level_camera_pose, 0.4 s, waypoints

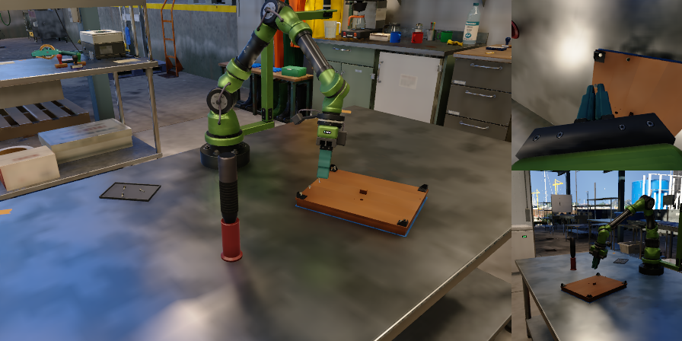R 168 436 960, -13 95 -27, 24 30 92, 6. Camera 534, -1 40 91, 100 2 0
R542609490487595473524530592006

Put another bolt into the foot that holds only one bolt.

R539613491461592493502508600000
